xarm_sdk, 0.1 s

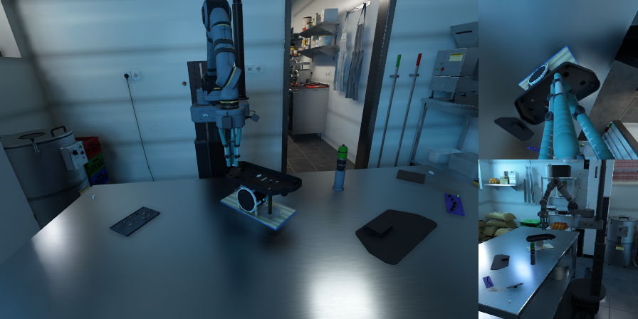R 510 96 189, 0 -1 -100, -65 -76 1, 15. Base. Camera 1293 96 512, -93 3 -37, 5 100 -5
arm.set_servo_cartesian([510.5, 96.0, 189.5, 179.7, -0.5, -40.8])
arm.set_gripper_position(100)
base.move(0.0, 0.0, 0.0)

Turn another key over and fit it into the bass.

arm.set_servo_cartesian([516.3, 144.8, 198.7, 179.9, -0.4, -32.3])
arm.set_gripper_position(55)
